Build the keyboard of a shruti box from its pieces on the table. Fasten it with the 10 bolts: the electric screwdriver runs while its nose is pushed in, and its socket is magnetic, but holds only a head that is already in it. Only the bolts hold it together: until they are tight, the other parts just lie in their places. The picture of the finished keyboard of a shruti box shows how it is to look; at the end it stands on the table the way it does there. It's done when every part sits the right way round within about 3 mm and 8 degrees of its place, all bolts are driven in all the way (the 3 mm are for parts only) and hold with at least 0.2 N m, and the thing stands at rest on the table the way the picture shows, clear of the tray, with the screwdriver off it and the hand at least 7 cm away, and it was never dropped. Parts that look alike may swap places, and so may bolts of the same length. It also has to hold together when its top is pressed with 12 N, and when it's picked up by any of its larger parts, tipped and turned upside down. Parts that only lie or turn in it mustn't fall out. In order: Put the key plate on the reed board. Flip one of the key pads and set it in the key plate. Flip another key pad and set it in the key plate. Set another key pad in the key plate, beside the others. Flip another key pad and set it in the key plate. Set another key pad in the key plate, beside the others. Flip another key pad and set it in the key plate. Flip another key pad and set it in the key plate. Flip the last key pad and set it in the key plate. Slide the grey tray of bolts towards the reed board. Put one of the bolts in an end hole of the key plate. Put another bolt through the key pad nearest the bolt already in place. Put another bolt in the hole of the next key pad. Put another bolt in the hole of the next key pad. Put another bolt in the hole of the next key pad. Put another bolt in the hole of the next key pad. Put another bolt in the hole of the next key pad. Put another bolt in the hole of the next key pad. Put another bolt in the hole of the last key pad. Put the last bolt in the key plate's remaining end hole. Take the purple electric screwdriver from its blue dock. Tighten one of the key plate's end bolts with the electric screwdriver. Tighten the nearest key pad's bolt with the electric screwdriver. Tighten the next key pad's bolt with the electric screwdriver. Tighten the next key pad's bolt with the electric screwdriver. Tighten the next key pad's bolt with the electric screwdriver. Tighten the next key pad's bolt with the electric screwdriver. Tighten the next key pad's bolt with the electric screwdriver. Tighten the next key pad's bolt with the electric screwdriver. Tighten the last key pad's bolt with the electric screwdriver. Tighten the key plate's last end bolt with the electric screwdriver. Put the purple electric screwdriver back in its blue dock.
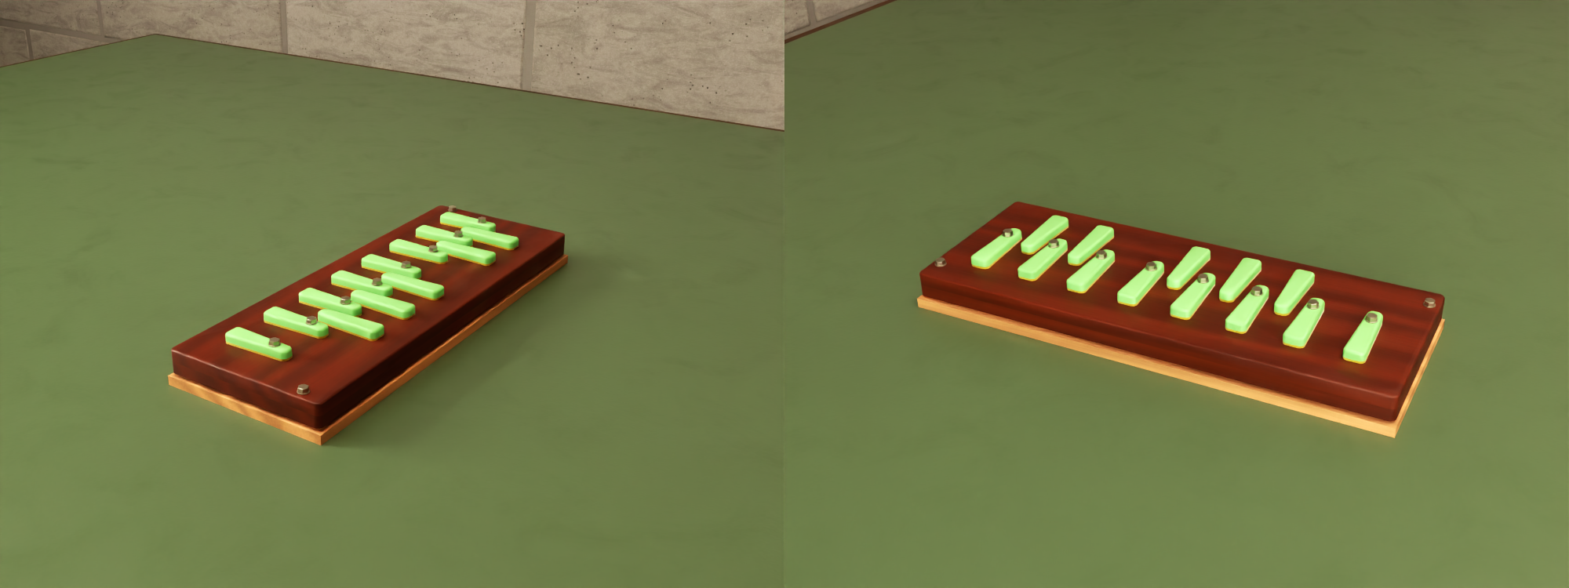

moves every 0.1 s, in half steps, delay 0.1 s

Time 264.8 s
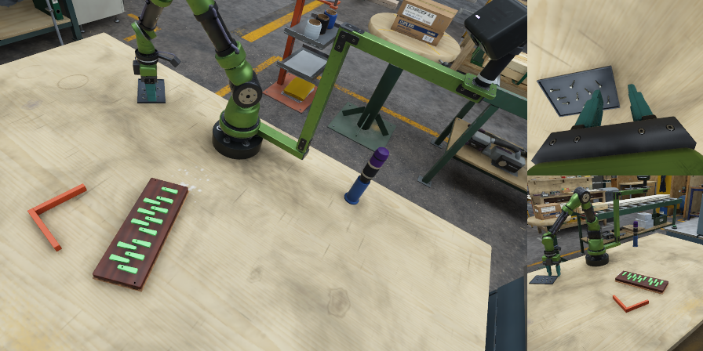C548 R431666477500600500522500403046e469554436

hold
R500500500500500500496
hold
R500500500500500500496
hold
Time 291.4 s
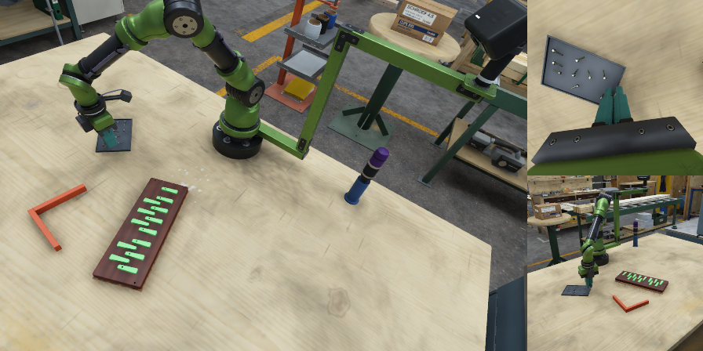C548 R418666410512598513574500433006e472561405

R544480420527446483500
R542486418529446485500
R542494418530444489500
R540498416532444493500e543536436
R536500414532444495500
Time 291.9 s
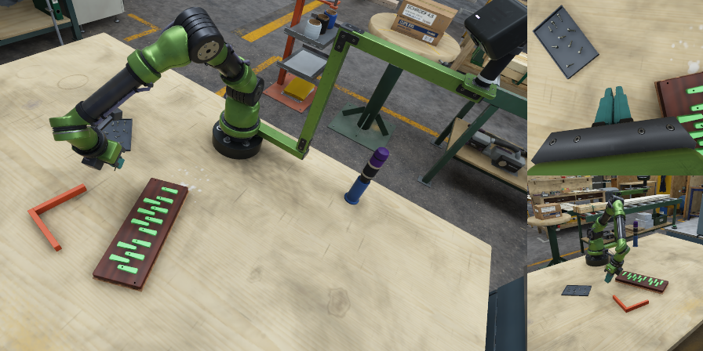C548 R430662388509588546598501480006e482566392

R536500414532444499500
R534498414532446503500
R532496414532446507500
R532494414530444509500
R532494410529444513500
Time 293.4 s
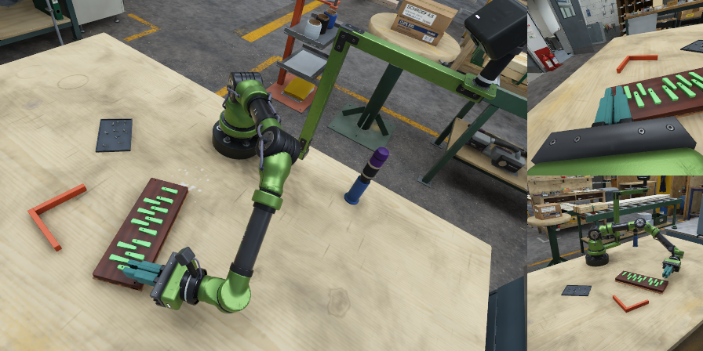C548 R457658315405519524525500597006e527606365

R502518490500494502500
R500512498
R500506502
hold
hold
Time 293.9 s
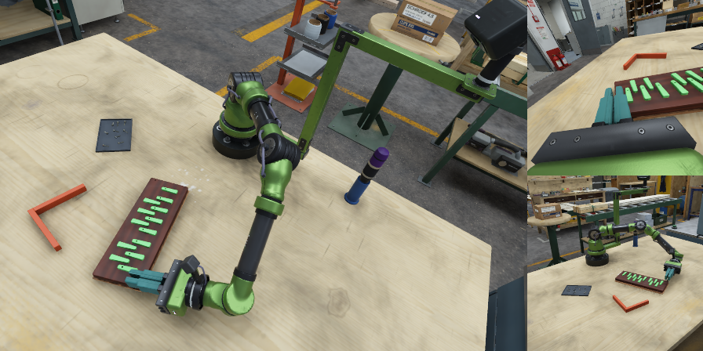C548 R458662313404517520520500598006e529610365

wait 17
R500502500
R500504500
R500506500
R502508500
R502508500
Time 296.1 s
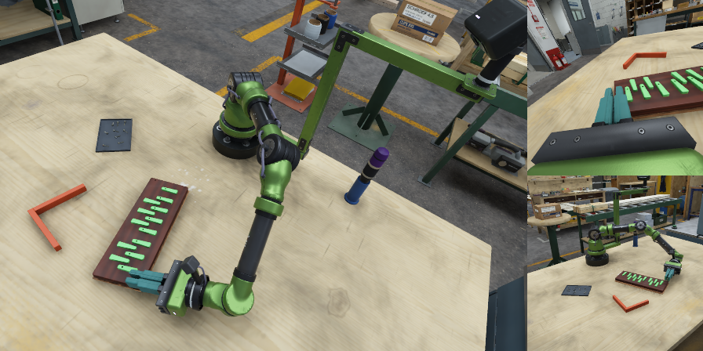C548 R458663313404517520520500598006e529611365

hold
R500502500
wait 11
R500502500
R500506500
R500508500
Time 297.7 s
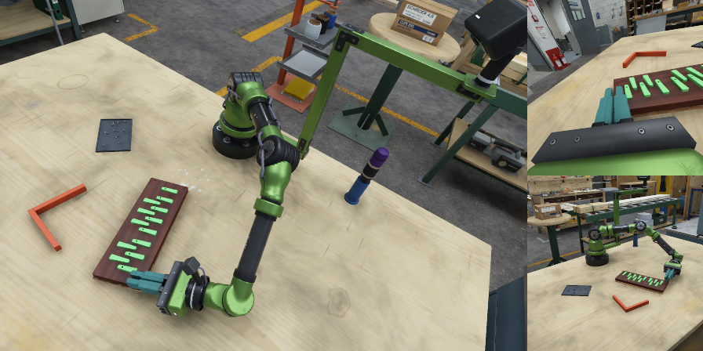C548 R458664313404517520520500598006e528612365

R498508502
hold
hold
hold
hold
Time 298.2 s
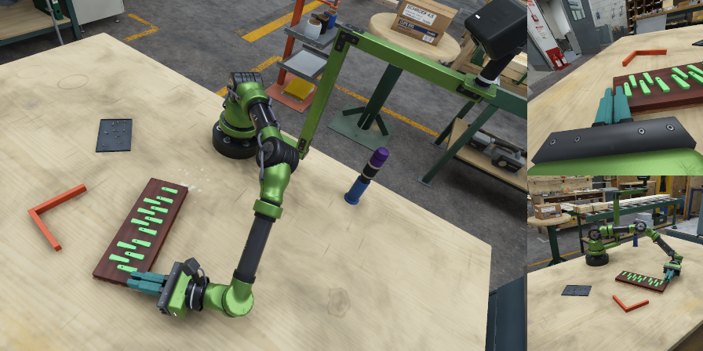C548 R458665313404517520520500598006e528612365

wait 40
R500502500500500500514
R500502500500500500507
hold
hold
hold
hold
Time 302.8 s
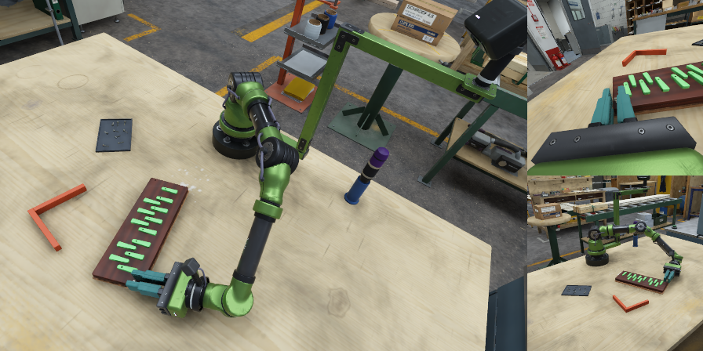C548 R458665313404517520520500598013e528613365

hold
R500498498
R500494500500502500500
R498488504500504498500
R496482510498510494512
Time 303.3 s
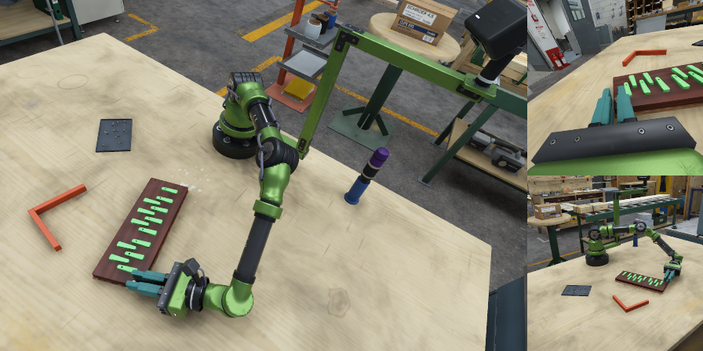C548 R458665313404517521521500598013e528613365

R493480524495526488500
R492480540493540482500
R488486553489552476500
R489488559485562473500
R491492558481564475500
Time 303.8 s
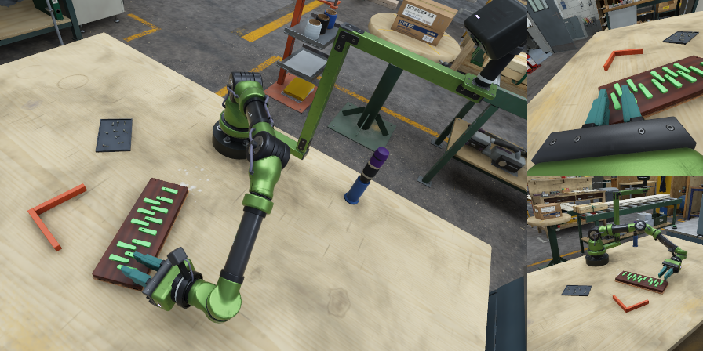C548 R455660323420534550553501585025e517609363

R491494556479564477500
R491494556477566481500
R491494554475566485500
R490494550473566487500
R490494547474566491500
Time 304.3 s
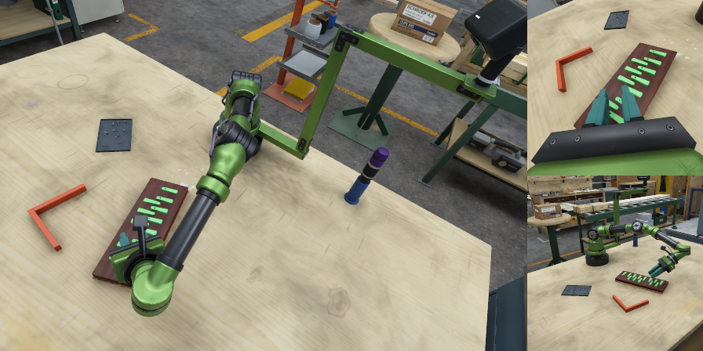C548 R453658338470560574593501537025e499602365

R492496544474566495500
R490498545472566497500
R488498545472568501500e475440529
R486500545474568505500
R486502543476566509500
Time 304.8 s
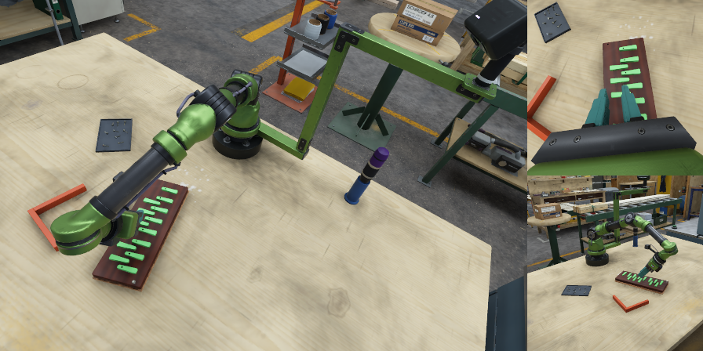C548 R450657350512578562598500480025e491589371

R484502541478566511500
R480502541481568513500
R478500543485570515500
R478500543489570515500e509470520
R476500543491568516500
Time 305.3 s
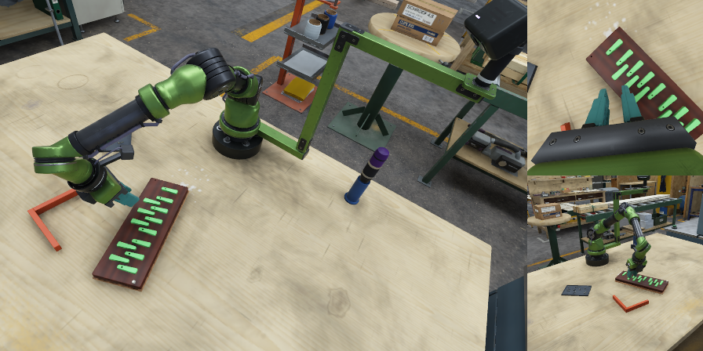C548 R445658362533590529566500425025e489576379

R476500543493568516500
R474500543495570516500
R472502545497570518500e516490503
R472504545501568516500
R472502547503568516500
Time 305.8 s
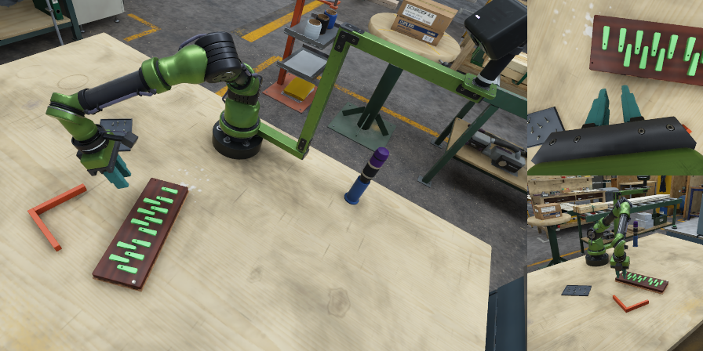C548 R438658375526596499498500400025e493571382

R472500551505570516500
R470502551505570514500e509516484
R470502549506570510500
R472502551508570510500
R472502553508570508500
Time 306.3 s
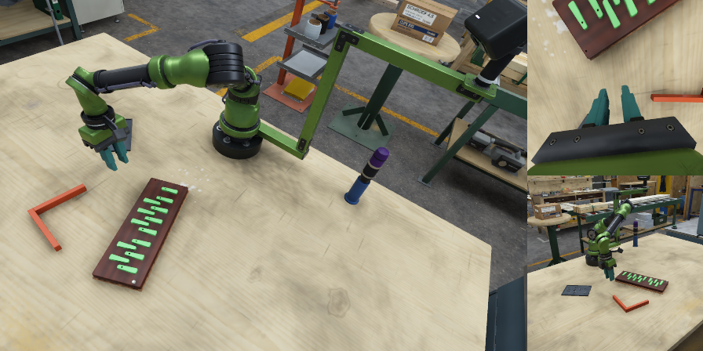C548 R430658387512599492441500419025e495573380

R472506553508570506500e487538477
R472508553508572506500
R475508555508572504500
R475508557506570502500
R475508555506570502500e461546488
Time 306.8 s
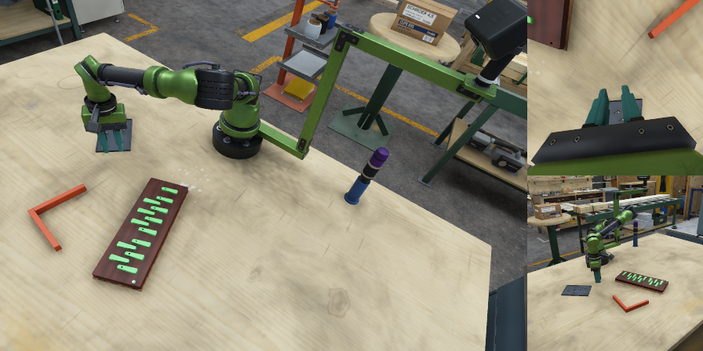C548 R423660403501600495403500475025e491583374

R475508555506572500500
R474510553504572500500
R474512551502568500500
R478516547502562500500
R482516539502550500500e462542504
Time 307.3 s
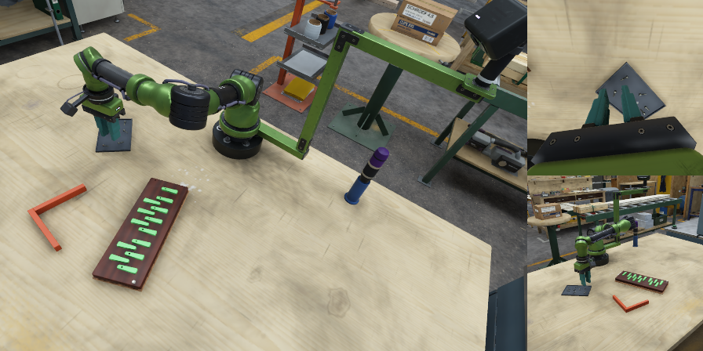C548 R415663419500600499412500547025e476596374

R489516525502532500500
R495514512500518500500
R498510506
hold
R500502500
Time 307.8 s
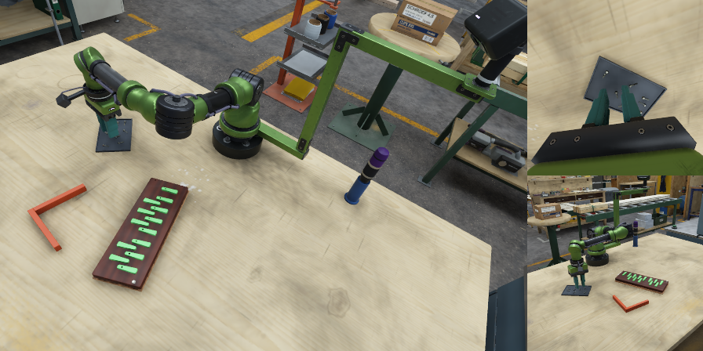C548 R413666424500600500425500566025e472601374

hold
hold
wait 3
Re502468508
Re505432522
Re503418532
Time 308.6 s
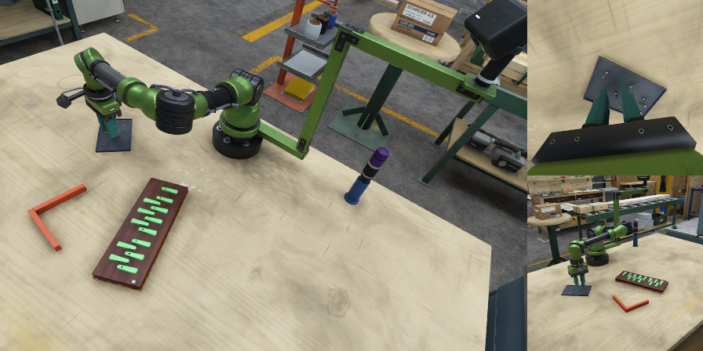C548 R413667424500600500424500565025e473599375

Re504420538
Re502424544
Re500428550
Re498434554
Re499442556
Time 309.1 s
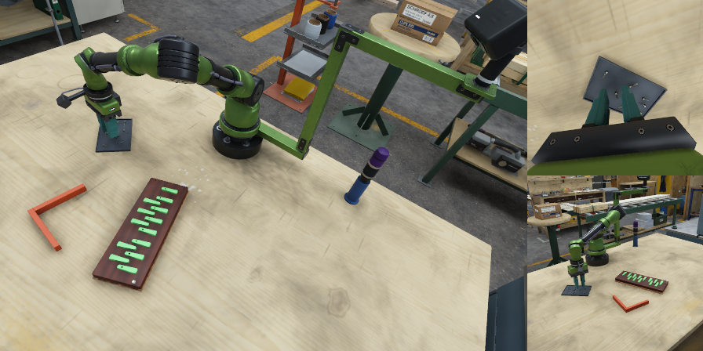C548 R413667424500600500424500565025e473574389

Re497448556
Re495454558
Re495460558
Re495466556
Re494472554
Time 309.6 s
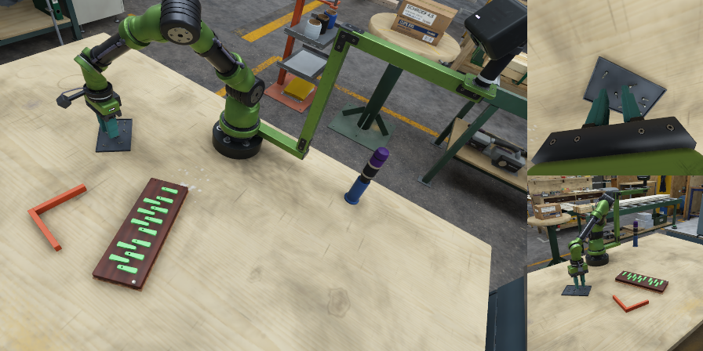C548 R413667424500600500424500565025e472564402

Re492476554
Re492480552
Re494486544
hold
hold
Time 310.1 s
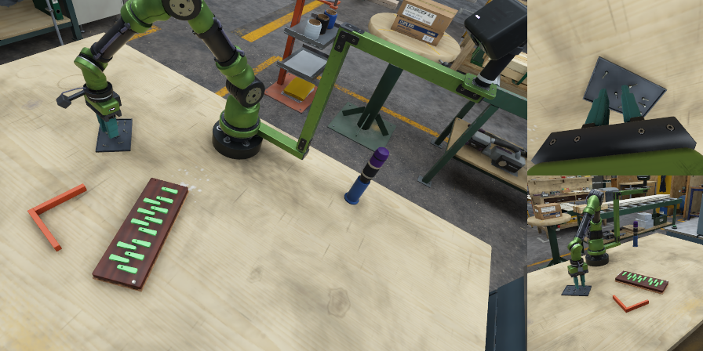C548 R413667424500600500424500565025e471557416

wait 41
R500500500500500500485
R500502500
R500506502500502500500
R502514502
R502520502502502500500
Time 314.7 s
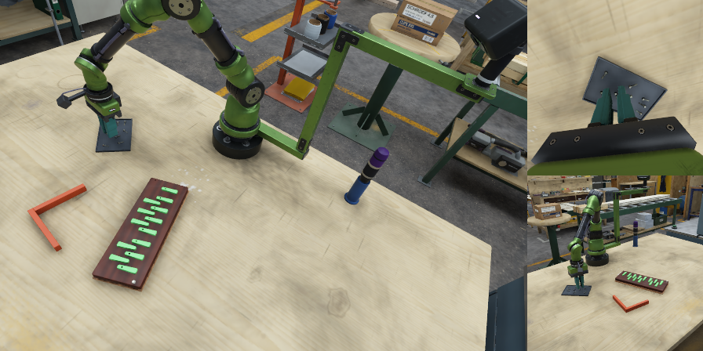C548 R413668424500600500425500566010e470558416

R500524502502502500500
R500524500500502500500
R500520500
R500512500
R500506500
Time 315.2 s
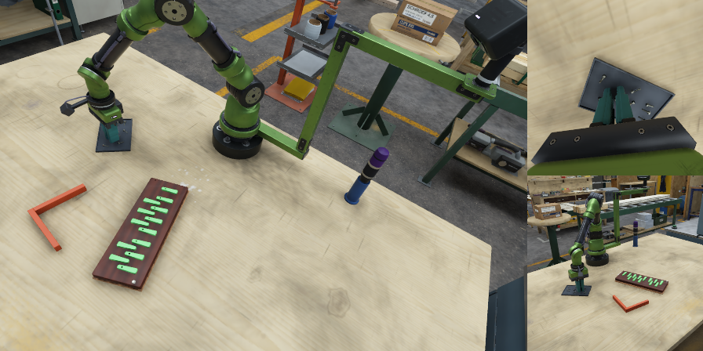C548 R413674424500600501426500567010e467560415

hold
R500504500500500500490
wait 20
R500502500
hold
R502496496500496500500
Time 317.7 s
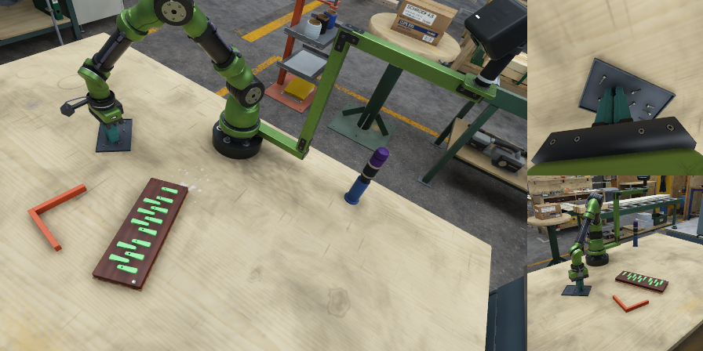C548 R413674424500600500426500567006e467560415

R504488492498490502500
R507480482494474504500
R511474467490458506500
R514474457486444507500
R518478451484436505500
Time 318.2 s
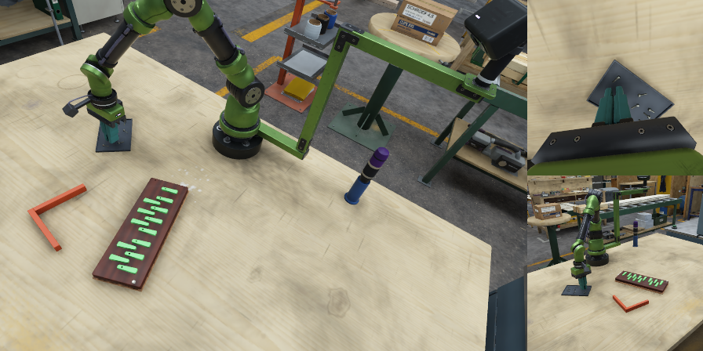C548 R416668417496600493409500541006e472555419

R522480449482432505500
R524480447480432503500
R524484447480432499500
R524486447482432497500
R524488449482430495500e483506515
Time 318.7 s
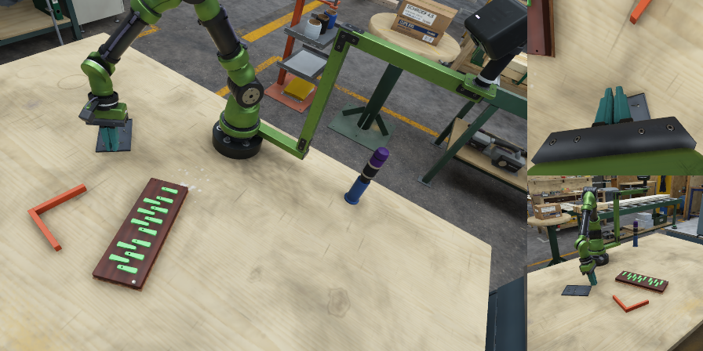C548 R422664403506597476403500477006e473553426

R526490451482430493500
R526492453484432491500
R526494453485432489500
R526498455487432487500
R528500455487432487500
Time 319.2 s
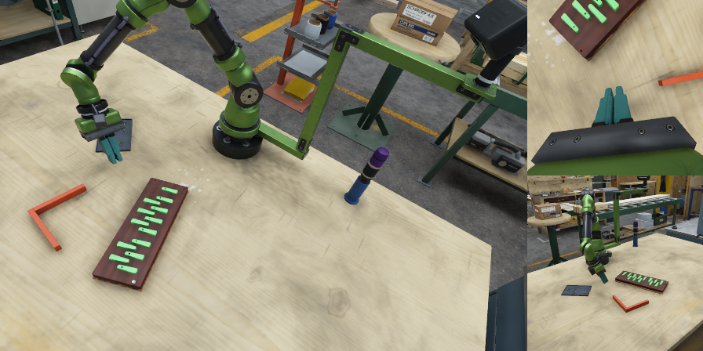C548 R428661391530592473432500426006e467557426

R528498457489430484500
R526498459493430482500
R526498459495432482500
R526500461497432482500
R524500463499432484500
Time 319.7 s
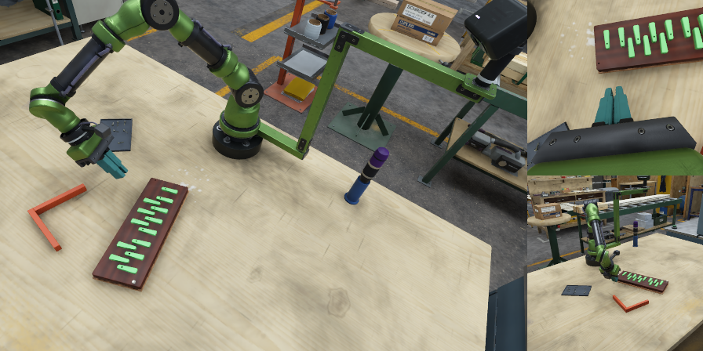C548 R436661379555583496492500400006e457567418

R522500463502432490500
R518500463500432498500
R516500463498432504500
R512500461494432510500
R512502459492432510500
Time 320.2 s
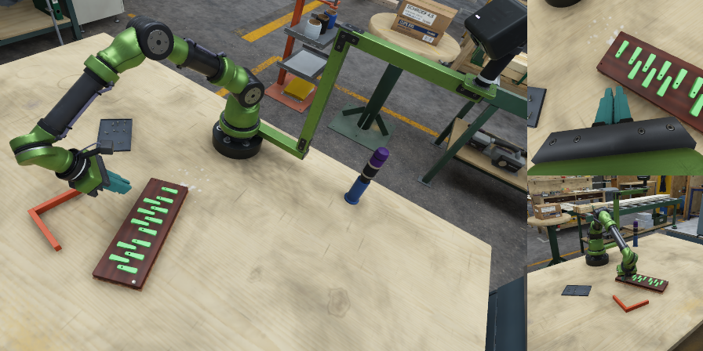C548 R441661369549581532555500416006e456577404

R512504459496434504500
R510504461504436498500
R510500465518436491500
R509496470530438489500
R509496470534440490500
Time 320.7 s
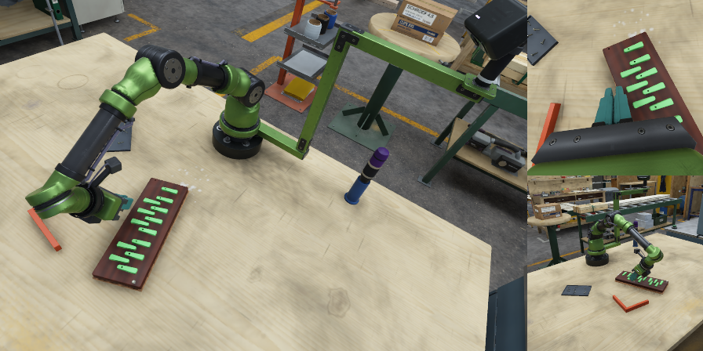C548 R444661358522577559594500465006e464583389

R509496468536440492500
R508496464536438498500
R508494460534436502500
R504492458530436507500
R502492454528436509500
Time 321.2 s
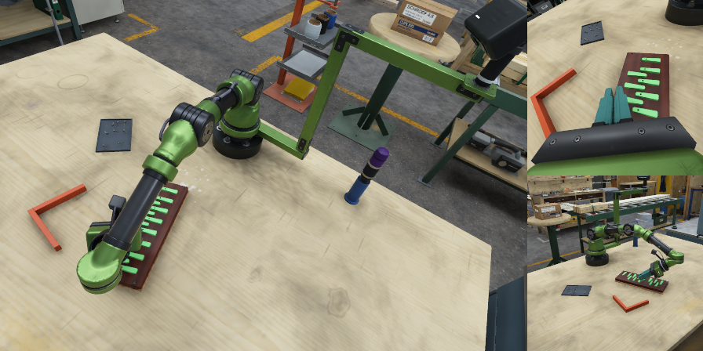C548 R446659347475550583596501529006e486603368

R502492450525434511500
R504490448523432513500
R503490444519432515500e540474498
R505492442515432515500
R509492442509434516500
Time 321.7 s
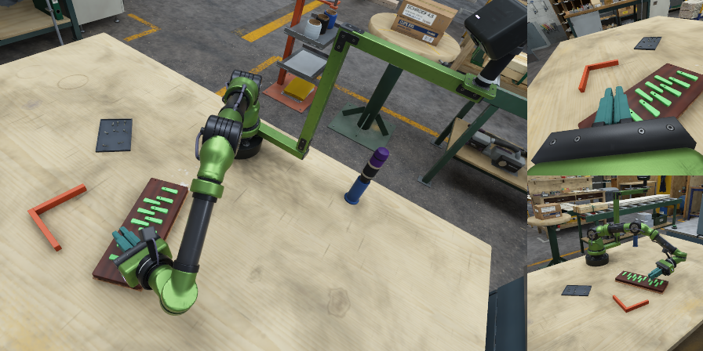C548 R447657332423528557559500580006e500600365

R511496443507438514500
R510504453505450512500
R508514466502464508500
R505516480502480504500
R502516494502492502500
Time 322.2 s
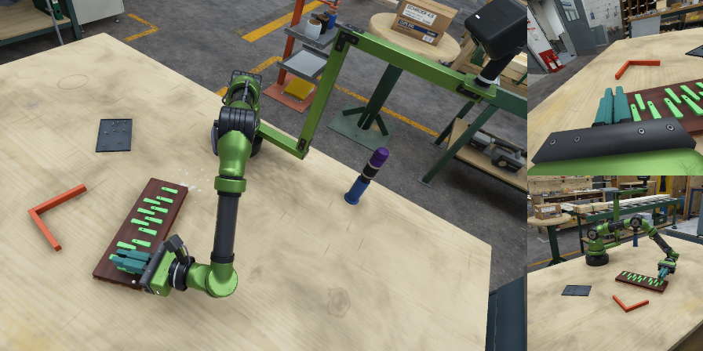C548 R450658321404518522523500597006e504596366

R500512500
hold
hold
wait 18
R498502500
hold
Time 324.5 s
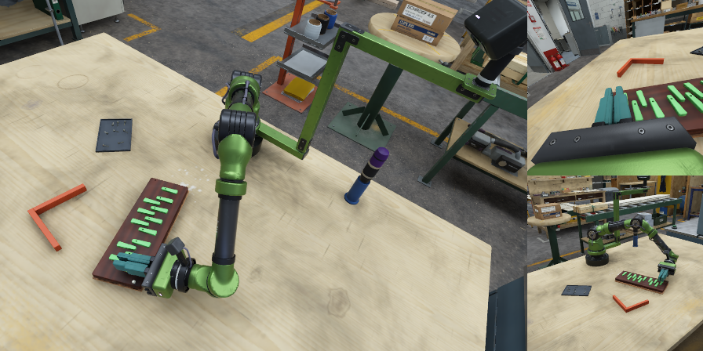C548 R450660320404518521521500598006e505597366

R498502500
R498504500
R498506500
hold
hold
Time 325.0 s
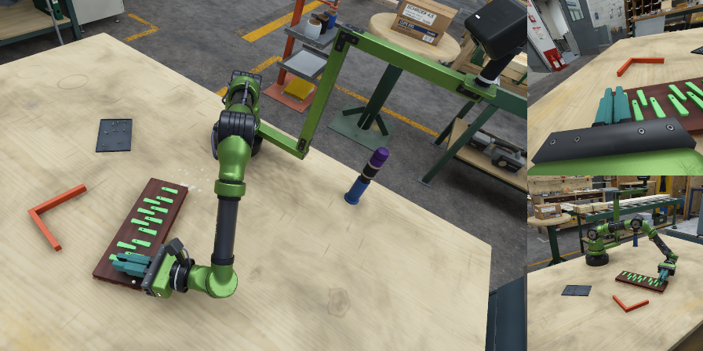C548 R449661320404517521521500598006e504598365

hold
hold
hold
hold
hold
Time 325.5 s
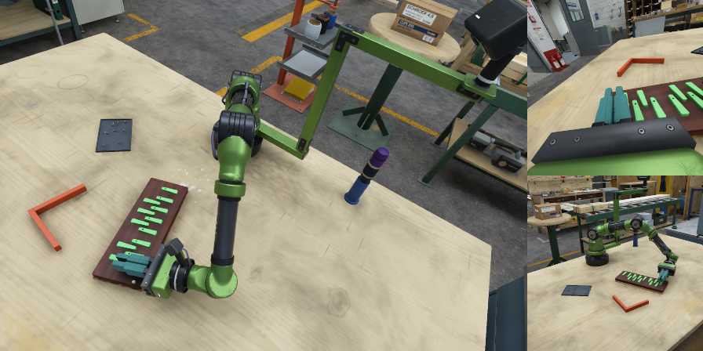C548 R449661320404517521521500598006e504598365

hold
hold
hold
hold
hold
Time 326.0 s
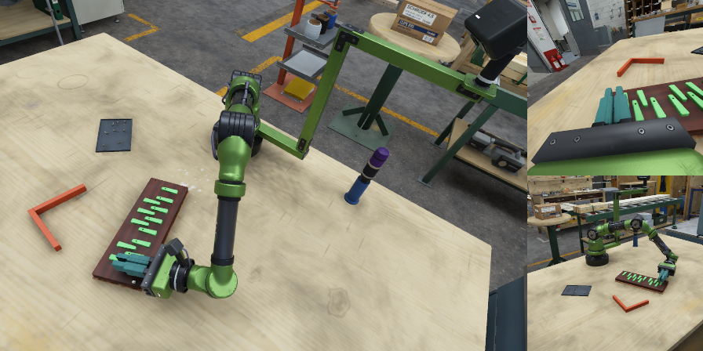C548 R449661320404517521521500598006e504598365

R500502500
R500500500
R500498500
hold
R500498500
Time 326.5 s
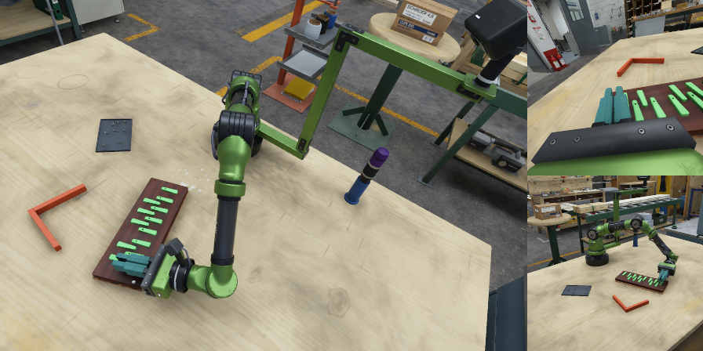C548 R449661320404518521521500598006e504597366

hold
hold
hold
hold
hold
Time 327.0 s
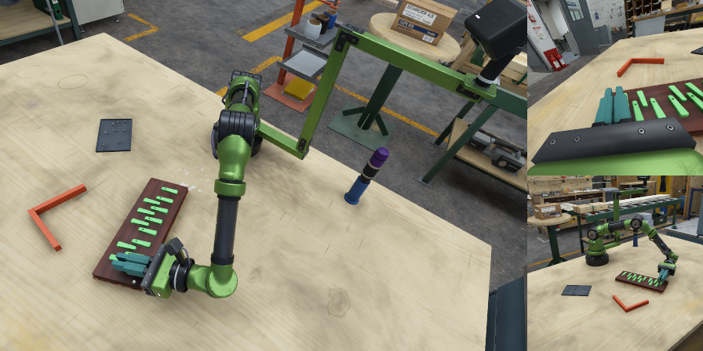C548 R449661321404518521521500598006e504597366

hold
hold
hold
hold
hold
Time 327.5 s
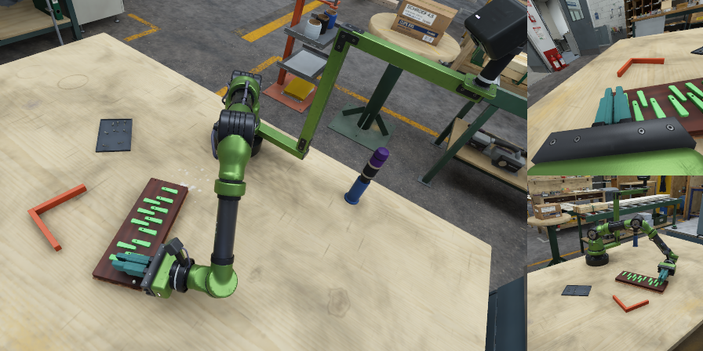C548 R449661320404518521521500598006e504597366

hold
hold
hold
R502500500
hold
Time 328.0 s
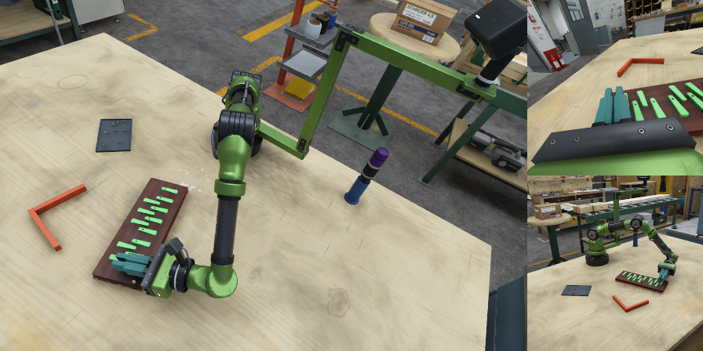C548 R449661321404518521521500598006e504597366

hold
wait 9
R500504500
R500506498
hold
hold
